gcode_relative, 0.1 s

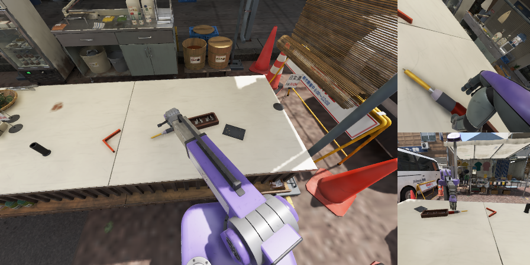R 704 299 833, 2 -6 -100, 93 38 -1, 56, tips 15 12 122, 21 82 123, 4 83 123, -12 84 120, -27 84 106. Base. Head -5 54. Camera 29 166 1653, 58 -5 -81, -9 -100 0

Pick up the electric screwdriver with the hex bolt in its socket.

G91 G1 X0.2 Y-0.1 Z-9.2 A-0.6 B0.0 C0.5 S55.8
